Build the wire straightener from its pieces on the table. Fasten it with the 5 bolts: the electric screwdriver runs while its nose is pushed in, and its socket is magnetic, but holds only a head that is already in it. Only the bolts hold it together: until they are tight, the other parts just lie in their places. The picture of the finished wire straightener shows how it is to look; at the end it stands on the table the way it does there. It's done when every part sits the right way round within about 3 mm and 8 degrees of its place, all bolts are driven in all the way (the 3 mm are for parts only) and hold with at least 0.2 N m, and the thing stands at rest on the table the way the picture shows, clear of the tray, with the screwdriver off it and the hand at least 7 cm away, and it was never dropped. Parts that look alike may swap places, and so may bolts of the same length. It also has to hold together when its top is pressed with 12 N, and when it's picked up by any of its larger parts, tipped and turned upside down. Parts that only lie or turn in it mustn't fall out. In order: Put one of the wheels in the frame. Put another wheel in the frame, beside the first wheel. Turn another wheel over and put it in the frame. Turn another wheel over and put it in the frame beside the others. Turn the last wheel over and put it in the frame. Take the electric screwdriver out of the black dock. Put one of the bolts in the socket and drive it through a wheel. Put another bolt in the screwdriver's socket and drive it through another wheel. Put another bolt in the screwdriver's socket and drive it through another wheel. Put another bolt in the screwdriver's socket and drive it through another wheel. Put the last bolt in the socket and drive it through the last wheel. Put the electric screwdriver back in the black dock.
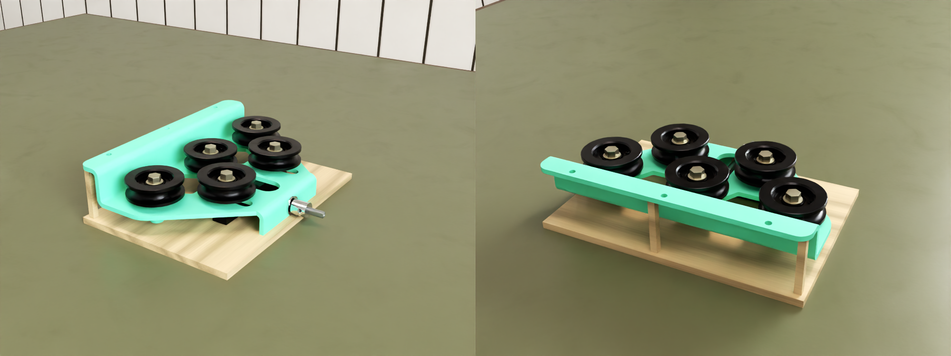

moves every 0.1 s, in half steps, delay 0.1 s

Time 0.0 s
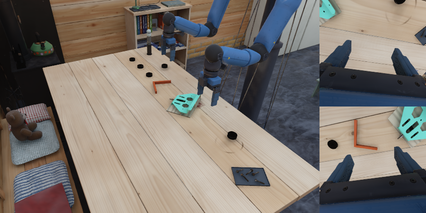C536 R517660599500600500548500413094e585627633 L560660484500600500548500412094e625620527

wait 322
R499500502500500500470
R500506513500504500500
R500514528500508500500
R502526548500514500500
R500536564500520500500
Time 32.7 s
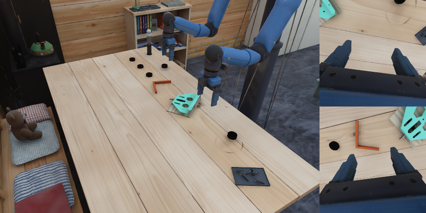C536 R517662603500600500546500411071e586627635 L560661484500600500548500412094e625620527

R499542578500524500500
R500544585500526500500
R500546587500528500500
R498544587502528501500
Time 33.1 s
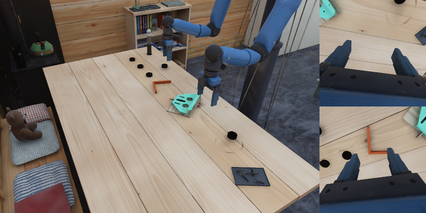C536 R516671619500600499529499404064e591629640 L560661484500600500548500412094e625620527

R498544585502526501500
R500548581502526501500
R500548581502526501500
R499548583502526501500
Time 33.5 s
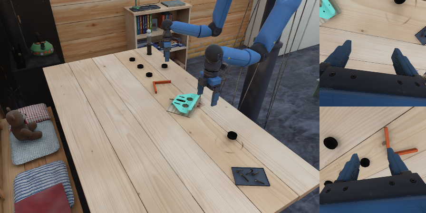C536 R516682638500600500509500400064e595630644 L560661484500600500548500412094e625620527

R496548586500528500500
R496550586499528502500
R496550586501526503500
R498550585502526501500
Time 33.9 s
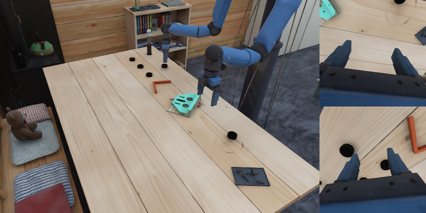C536 R515693657500600499487499401064e594630647 L560661484500600500548500412094e625620527

R499546578502524501500
R496540573502522501500
R496530556502516501500
R499518538502510501500
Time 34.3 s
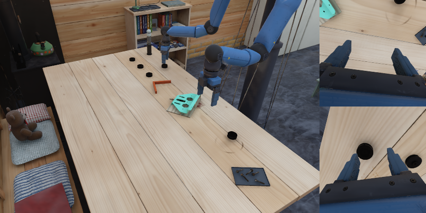C536 R514704675500600499469499405064e589628651 L560661484500600500548500412094e625620527

R501506520
R500500506
hold
hold
